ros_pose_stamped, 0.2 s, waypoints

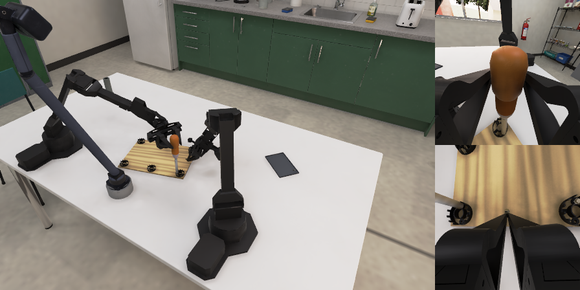R 280 -148 787, -29 47 -83, 93 34 -13, 2. L 192 -155 932, -37 -91 -16, -93 37 2, 37. Camera -491 -757 1633, 68 40 -62, 52 -86 0
right_pose: {position: {x: 0.2805, y: -0.1479, z: 0.7866}, orientation: {x: -0.564, y: -0.774, z: -0.110, w: 0.268}}
right_gripper: {position: 0.0017}
left_pose: {position: {x: 0.1917, y: -0.1553, z: 0.9317}, orientation: {x: 0.431, y: -0.628, z: 0.356, w: 0.542}}
left_gripper: {position: 0.0366}

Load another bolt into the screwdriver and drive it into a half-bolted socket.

right_pose: {position: {x: 0.2804, y: -0.1475, z: 0.7827}, orientation: {x: -0.564, y: -0.774, z: -0.110, w: 0.268}}
right_gripper: {position: 0.0000}
left_pose: {position: {x: 0.1914, y: -0.1558, z: 0.9321}, orientation: {x: 0.431, y: -0.628, z: 0.356, w: 0.542}}
left_gripper: {position: 0.0316}
